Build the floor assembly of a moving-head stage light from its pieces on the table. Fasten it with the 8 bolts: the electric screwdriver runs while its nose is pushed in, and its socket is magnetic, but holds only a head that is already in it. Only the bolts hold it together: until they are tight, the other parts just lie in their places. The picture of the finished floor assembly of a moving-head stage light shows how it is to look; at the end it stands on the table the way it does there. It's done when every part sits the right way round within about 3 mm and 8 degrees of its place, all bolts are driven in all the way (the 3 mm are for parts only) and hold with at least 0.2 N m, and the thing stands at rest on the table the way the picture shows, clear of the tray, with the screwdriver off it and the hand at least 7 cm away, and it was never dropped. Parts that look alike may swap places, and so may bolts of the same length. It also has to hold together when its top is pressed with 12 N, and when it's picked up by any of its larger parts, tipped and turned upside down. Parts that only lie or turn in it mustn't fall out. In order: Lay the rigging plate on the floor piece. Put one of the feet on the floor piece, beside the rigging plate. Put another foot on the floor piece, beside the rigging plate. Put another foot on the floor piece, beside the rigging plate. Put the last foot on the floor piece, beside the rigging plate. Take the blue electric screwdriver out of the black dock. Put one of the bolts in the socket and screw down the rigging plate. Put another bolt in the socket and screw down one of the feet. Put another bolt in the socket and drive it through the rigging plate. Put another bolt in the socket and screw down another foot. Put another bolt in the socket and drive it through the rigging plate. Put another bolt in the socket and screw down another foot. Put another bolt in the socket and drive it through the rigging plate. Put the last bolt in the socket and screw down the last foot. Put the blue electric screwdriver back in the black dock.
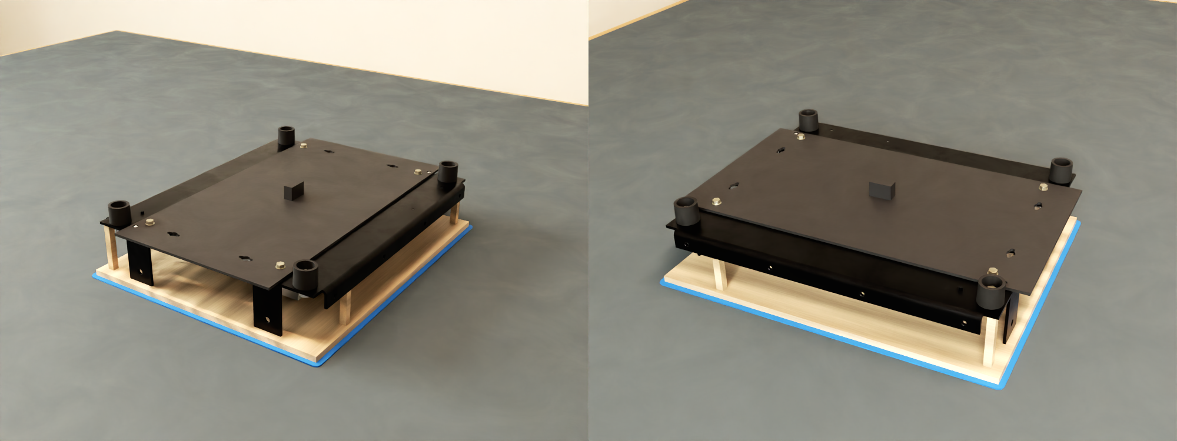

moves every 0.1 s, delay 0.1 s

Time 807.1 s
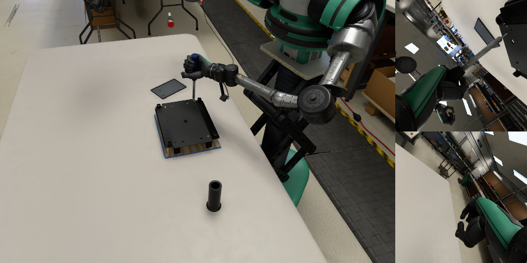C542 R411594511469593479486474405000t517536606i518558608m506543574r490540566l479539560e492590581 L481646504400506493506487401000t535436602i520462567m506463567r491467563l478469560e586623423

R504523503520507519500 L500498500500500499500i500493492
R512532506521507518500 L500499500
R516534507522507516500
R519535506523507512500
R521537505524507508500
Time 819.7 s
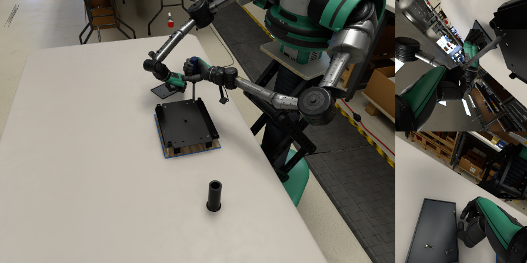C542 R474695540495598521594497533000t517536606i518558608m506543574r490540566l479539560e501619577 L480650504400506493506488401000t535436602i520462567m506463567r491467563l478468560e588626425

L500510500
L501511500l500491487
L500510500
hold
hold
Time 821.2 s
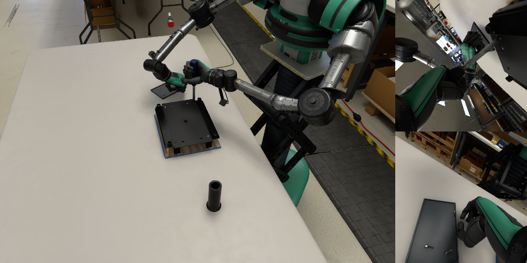C542 R474695540495598521594497533000t517536606i518558608m506543574r490540566l479539560e501619577 L480652504401508493506488401000t535436602i520462567m505463567r491467563l478468560e588627425

Lr500490491
L501506500
L501507500
hold
L501506500
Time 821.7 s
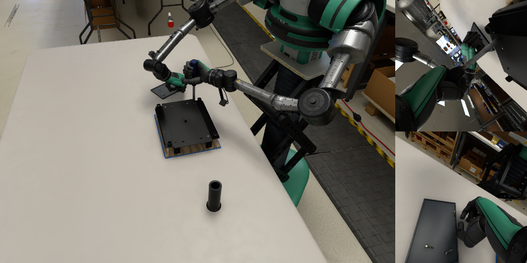C542 R474695540495598521594497533000t517536606i518558608m506543574r490540566l479539560e501619577 L480652504401508493506488401000t535436602i520462567m505463567r491467563l478468560e588627426

hold
hold
Li501493493r499490490
L501506500
hold
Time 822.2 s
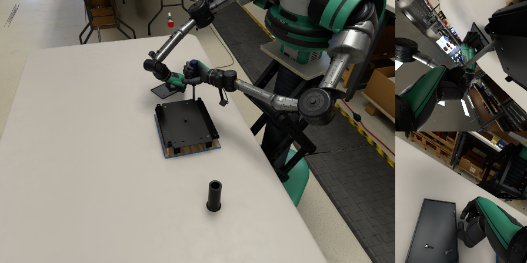C542 R474695540495598521594497533000t517536606i518558608m506543574r490540566l479539560e501619577 L480652504401508493506488401000t535436602i520462567m505463567r491467562l478468560e588627426

hold
L501506500r498490491
hold
L501506500i501493492l500491488
hold
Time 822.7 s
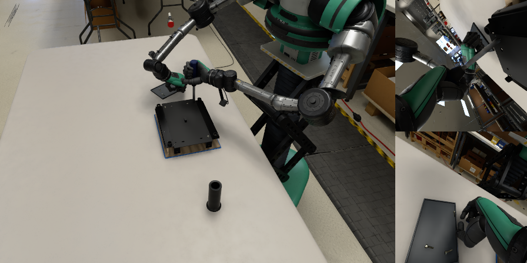C542 R474695540495598521594497533000t517536606i518558608m506543574r490540566l479539560e501619577 L480653504401508493506488401000t535436602i520462567m505463567r490467563l478468560e588627426

L501506500
hold
L501506500
hold
L501506500
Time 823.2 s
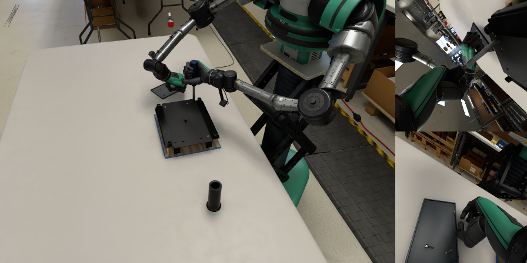C542 R474695540495598521594497533000t517536606i518558608m506543574r490540566l479539560e501619577 L480653504401508493506488401000t535436602i520462567m505463567r490467563l478468560e588627426

Lr499490490
L501506500
hold
L501506500
hold
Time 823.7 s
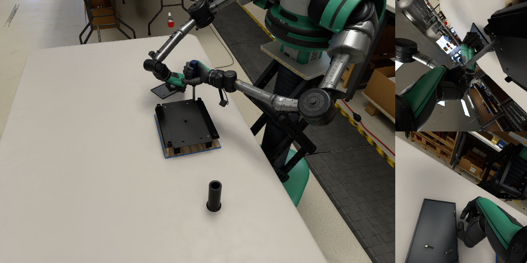C542 R474695540495598521594497533000t517536606i518558608m506543574r490540566l479539560e501619577 L480653504401508493506488401000t535436602i520462567m505463567r490467563l478468560e588627426

L501506500r500490491
hold
L501506500
hold
hold
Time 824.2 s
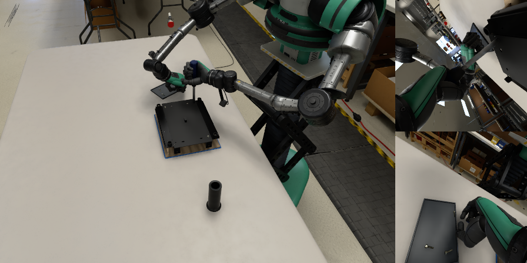C542 R474695540495598521594497533000t517536606i518558608m506543574r490540566l479539560e501619577 L480653504401508493506488401000t535436602i520462567m505463567r491467562l478468560e588628426

L501506500
hold
Lr499490490
Li500493492
hold
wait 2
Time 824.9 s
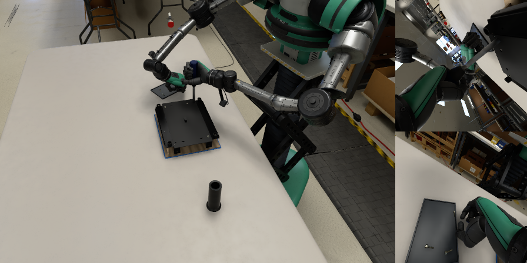C542 R474695540495598521594497533000t517536606i518558608m506543574r490540566l479539560e501619577 L480653504401508493506488401000t535436602i520462567m505463567r491467563l478468560e588627426

Lr498490491e522528518
hold
Ll499491487
Li501493492
hold
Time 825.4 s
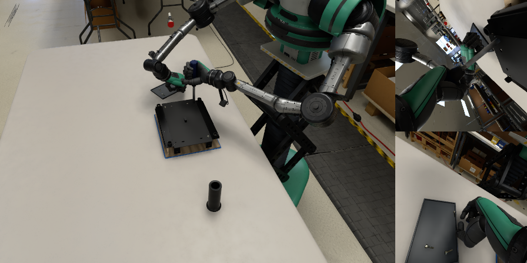C542 R474695540495598521594497533000t517536606i518558608m506543574r490540566l479539560e501618577 L480653504401508493506488401000t535436602i520462567m505463567r490467563l478468560e592633429

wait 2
L501504499l500491487e505505503
L501502499r500490490
L501498499e503501500
L501495499
L501492499
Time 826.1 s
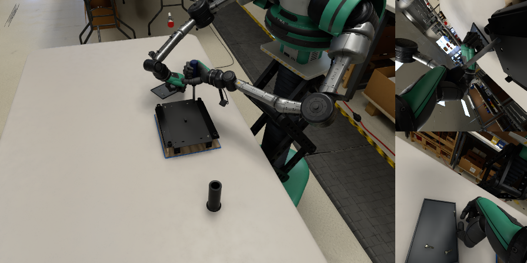C542 R474695540495598521594497533000t517536606i518558608m506543574r490540566l479539560e501618577 L480652504401508493506488401000t535436602i520462567m505463567r491467563l478468560e592632429

L501489500m499491491e497494495
L501485500l500491487
L501487501
L500489501l501491487
L500492500r498490491l501492487
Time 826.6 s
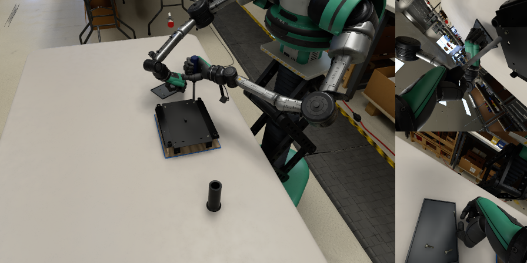C542 R474695540495598521594497534000t517536606i518558608m506543574r490540566l479539560e501618577 L480646504400506493506487401000t535436602i520462567m505463567r491467563l478468560e591629426

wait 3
Lm500491492
hold
hold
Li501494492
hold
L500499500l500492488
hold
hold
Lr499490490
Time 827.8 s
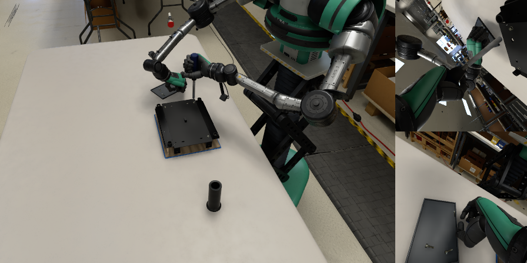C542 R474695540495598521594497533000t517536606i518558608m506543574r490540566l479539560e501618577 L480645504400506493506487401000t535436602i520462567m506463567r491467563l478468560e590628426

hold
hold
Lm500491491
hold
hold
hold
Li501493492
hold
Lm500491492
hold
hold
hold
hold
hold
hold
hold
hold
hold
hold
Li500493492
Lr499489491l500492487
hold
hold
hold
hold
hold
hold
hold
hold
Li501493492r499490490
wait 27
Lr498490491
hold
Lm499491492
hold
hold
hold
hold
hold
Lm500491492r499490490
hold
hold
hold
hold
hold
hold
hold
hold
hold
hold
hold
Lm500491492
Lr499489491
hold
hold
hold
hold
Lr499490490
hold
hold
hold
hold
hold
Lm500491491
hold
hold
hold
hold
hold
hold
hold
hold
hold
hold
hold
Lm500491492
hold
hold
hold
hold
hold
hold
hold
hold
hold
hold
hold
hold
hold
hold
hold
hold
hold
hold
hold
hold
hold
R500499500500501500500t500501500i500499500 L500496500501500500500
R499497500499504500500t501503499i501497499m500500498r500500498l500500498 L500490499
R496496500499509501500t501505498i501495498m500500497r500500497l501500497 L498481499503501501500
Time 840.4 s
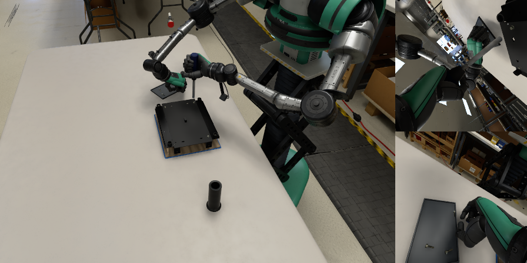C542 R474694540496598520595498530000t517537606i519556607m506543573r490540565l479539559e501618578 L480643503400505494506488401000t535436602i520462567m506463567r491467563l478468560e590628425

R493496500499515502500t501505498m500500497 L496470498506502503500
R492497500499521502500t500499501i499502501m500500502r500500502l500500502 L494461498509502505500
R491497500498526502500m500500502r500500502l500500502e499497508 L492453497511503507500
R491497500498529502500r500500502 L488451499512504509500
R491496499498530503500m500501501r500500501l500500501 L484452502512505509500m499491492
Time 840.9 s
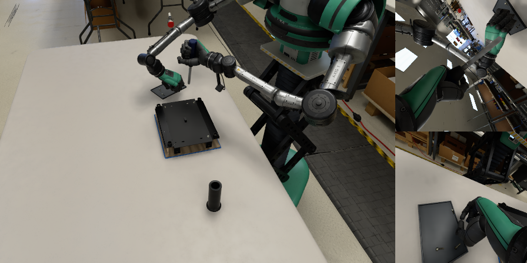C542 R470693539500598519600501493000t518538606i518557608m506543573r490540565l479539559e501617580 L476623503400496499501504400000t535436602i520462567m506463567r491467563l478468560e589627425

R492497499498530503500 L478455508509505507500
R493497500498529503500 L472456514504505504500
R493498501497529503500 L467461520499505501500
R493498500497529503500 L464467525494505497500
R493498500498530503500 L462474531490504495500
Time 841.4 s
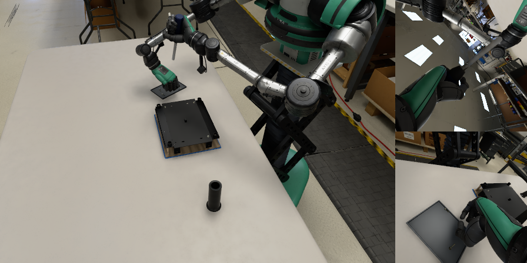C542 R466692539504599514582505443000t518537606i518558608m506544574r490540566l479539560e504618591 L461602511401490508491509401000t535436602i520462567m505463567r491467563l478468560e571614429

R494498501498530503500e509496526 L461481534487504493500m500491492
R494498501497529503500 L463491533487504492500
R494497501497529503500 L467500527488503492500
R495497500497530503500 L475508520490502493500
R494497500498530503500 L484508512493501495500
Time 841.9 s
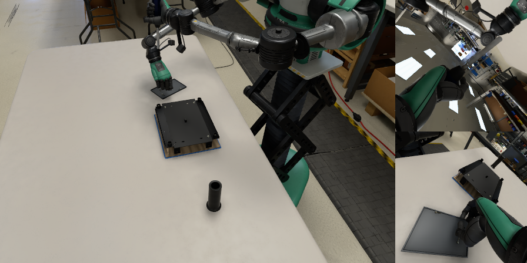C542 R463691539505600508541505409000t518537606i518558608m506544574r490540566l479539560e509616604 L443600527401503514485490402000t535436602i520462567m505463567r491467563l478468560e552584443

R494498500498529503500 L492505506496500497500r498490491
R494498500497529503500 L497502501
R494498500497529503500e509488521
R493498499498530503500
R492499499498530503500
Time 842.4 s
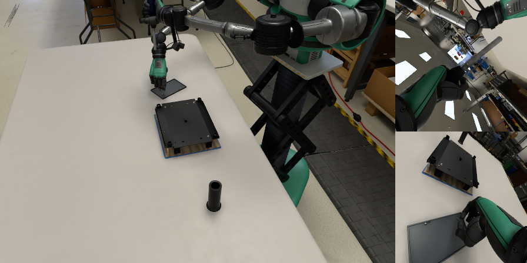C542 R459690538503600502489503401000t518537606i518558608m506544574r490540566l479539560e514611615 L441601528401506514485487402000t535436602i520462567m505463567r490467563l478468560e550581447

R492500499498529503500
R492501500498527503500
R493503499498524502500
R494506499498518502500 Lr499490491
R497508499499510501500
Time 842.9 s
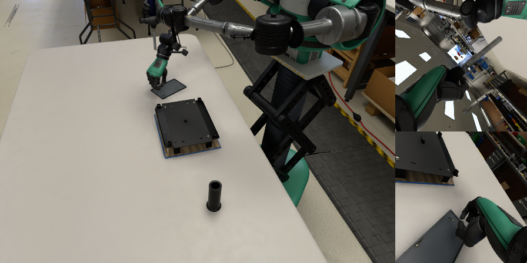C542 R455691538499600499447498415000t518537606i518558608m506544574r490540566l479539560e516609618 L441601528401506514485487402000t535436602i520462567m505463567r490467563l478468560e550581447

R499507501500505500500
R500504501
Lm500491492
hold
hold
hold
hold
hold
hold
Lr499490491
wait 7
Lr499490490
hold
hold
Lm500491491
hold
hold
hold
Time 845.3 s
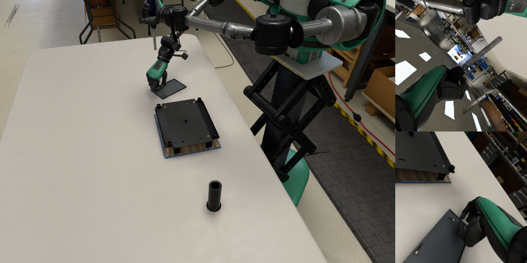C542 R454693538499600499443498418000t518537606i518558608m506544574r490540566l479539560e516610618 L441601528401506514485487402000t535436602i520462567m506463567r491467563l478468560e550581447

hold
hold
hold
Lm500491492
hold
hold
hold
hold
hold
hold
hold
Lr499489491
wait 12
Ll501492488
hold
R501500499
R504503497500499500500 Lm499491492
R508507494500498500500 Lr498490490
R511511491500498500500
R511513491
R507513494500499501500
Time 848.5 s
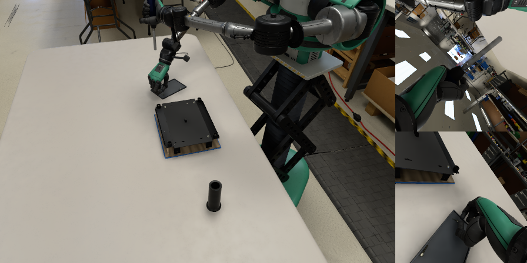C542 R458697535499600498445498416000t518537606i518558608m506544574r490540566l479539560e517613617 L441601528401506514485487402000t535436602i520462567m505463567r490467563l478468560e550581447

R503509498
R502505500
Lm500491492r499490490l500492488
hold
Ri500501502
Ri499502503
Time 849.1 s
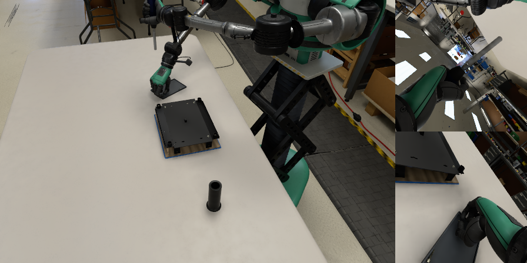C542 R458699534497600498446497416000t518537606i519556607m506544574r490540566l479539560e517614616 L441601528401506514485487402000t535436602i520462567m505463567r491467562l478468560e550581447

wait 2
R502502500i499503503
R503501500
R503503499
R502506499
Ri500501502
Rt500505500i500496501 L500500500
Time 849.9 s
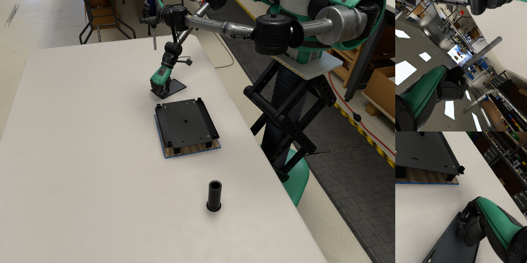C542 R459699534497600498445497416000t518537606i519556607m506544574r490540566l479539560e517614616 L441601528401506514485487402000t535436602i520462567m505463567r491467562l478468560e550581447

hold
Ri501496500
Rt500500499i500500499 Lm500491492
Rt500503498i500498499m500500499r500500499l500500499
Rt501505496i501496498m500500497r500500497l501500497
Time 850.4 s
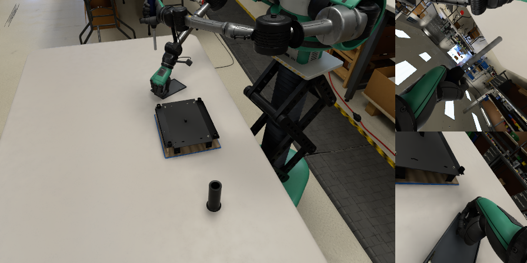C542 R459699534497600498446496416000t517539607i519553607m506544574r490540566l479539560e517614616 L441601528401506514485487402000t535436602i520462567m505463567r491467562l478468560e550581447

hold
Rm500500497r500500497
Rm500500497r500500497l501500497 Lr499489491
Rm500500497
R502504502m500500497r500500497 Ll500492488
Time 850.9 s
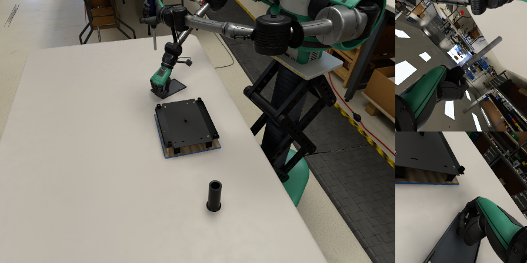C542 R459699534497600498445497416000t518541605i520552606m506544569r490540561l480539555e517614616 L441601528401506514485487402000t535436602i520462567m505463567r491467563l478468560e550581447

R502503502m500500497r500501497l500500498
R502502502m500500497l500500498
R502500502m500500497r500501497
R502497502m500500497l500501498
R502494501r500501498l500501499
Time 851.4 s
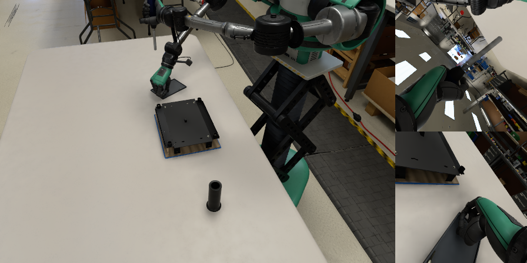C542 R459698534498600498446498416000t518541605i520552607m506544565r490541558l479539553e517613616 L441601528401506514485487402000t535436602i520462567m505463567r491467563l478468560e550581447

R501493500i500496498m500501498l500501499
Rr500501499l500501499 Lr499490490
R500498500r499501499
Rr499501499l500501500
Rl500501500 Lm500491491
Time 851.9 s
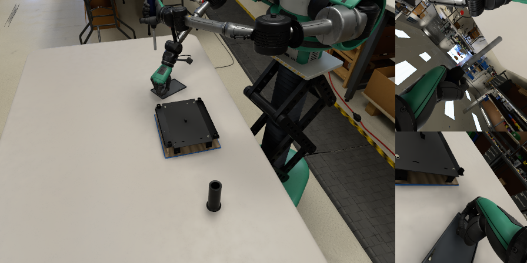C542 R459697534498600499446498416000t518541605i519551606m506545563r490543556l478542551e517612617 L441601528401506514485487402000t535436602i520462567m506463567r491467563l478468560e550581447

Rr500501499
hold
Rr500501500
hold
hold
hold
hold
hold
Lm500491492
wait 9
Li501493493
hold
hold
hold
hold
Li501493492
Lr498490491
hold
Lm499491492
Ll500492487
hold
hold
hold
hold
hold
Lr499490490
hold
hold
Lm500491491
hold
hold
hold
Lm500491492
Li500493492
hold
hold
hold
Lr499489491
hold
hold
hold
hold
hold
hold
hold
Li501493492
Lr499490490
hold
hold
hold
hold
hold
hold
hold
hold
R501498500
R503495502499502499500t500502499i500499500m500499503r500498502l500499501
R506493507499505499500t500498500i500504501m500499504r500496505l501499503
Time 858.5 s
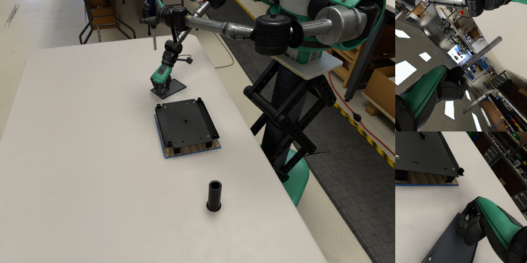C542 R460696535499600498444498417000t518540606i519552607m506544564r490542557l478541552e517612618 L441601528401506514485487402000t535436602i520462567m505463567r491467563l478468560e550581447

R510492515498510498500t500496501i499506501m500500507r500498508l501498507
R512491523497515497500m500500505r500499507l501498507 Li501494492
R508488530495521496500
R503484533494524495500m500500502r500500502
R499480535494525494500m500500502r500500501l500500501
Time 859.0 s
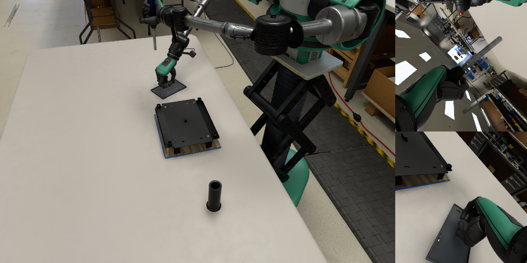C542 R463689548503599490420496440000t518537606i518558608m506544570r490540565l479539559e522601627 L441601528401506514485487402000t535436602i520462567m505463567r491467563l478468560e550581447

R495479534494524494500m500500502r500500501
R491479530495520494500m500500502
R489481524496515495500m500500502
R490484517497510497500m500500502
R494490511498505498500
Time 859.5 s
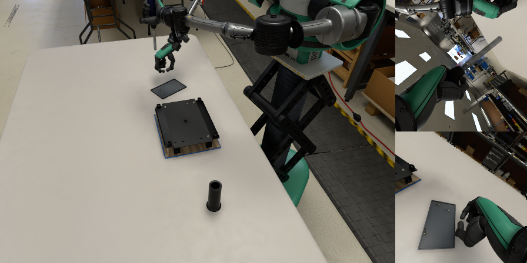C542 R459680560506598482407499464000t518537606i518558608m507544573r490540566l479539560e522583631 L441601528401506514485487402000t535436602i520462567m505463567r491467563l478468560e550581447

R497495505m500500501
hold
hold
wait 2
R501499500
hold
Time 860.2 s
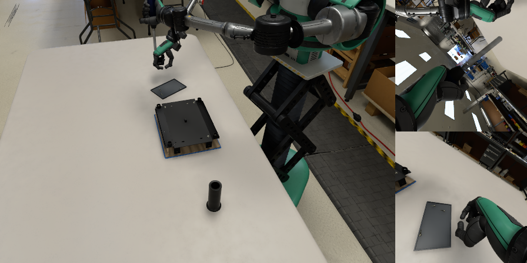C542 R458679562507598481406500465000t518537606i518558608m507544574r490540566l479539560e522581631 L441601528401506514485487402000t535436602i520462567m505463567r491467563l478468560e550581447

hold
hold
hold
Li500493492
hold
hold
hold
hold
hold
hold
Ll501492487
hold
Li501493492
hold
Lr498490491
hold
hold
Ll500492488
hold
hold
hold
Lr499489491
hold
hold
hold
hold
hold
hold
hold
hold
Lr499490490
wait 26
R499500498501500500500t500499500i500501500
R497502494502500501500
R493507486504498502500
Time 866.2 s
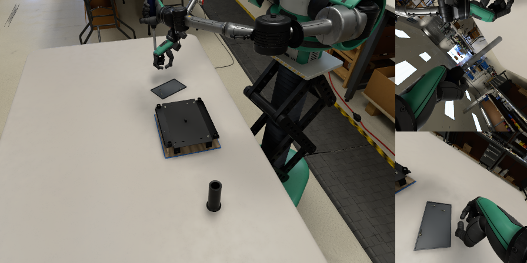C542 R458679561507598482406500465000t518536606i518558608m507544574r490540566l479539560e522583631 L441601528401506514485487402000t535436602i520462567m505463567r491467563l478468560e550581447

R489514478508496505500
R487520475510494506500e498554487
R488523475511494507500
R491522480509495506500 Ll500492488
R496519489
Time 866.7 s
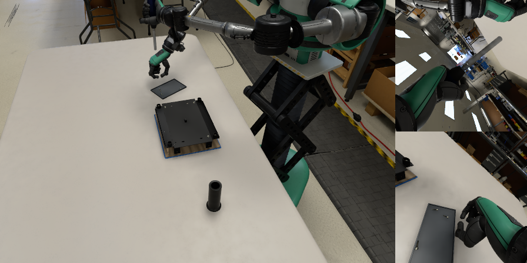C542 R452690550499600498410498457000t518536606i518559608m507544574r490540566l479539560e522607624 L441601528401506514485487402000t535436602i520462567m505463567r491467563l478468560e550581447

R499512496502499502500
hold
hold
hold
R500500500
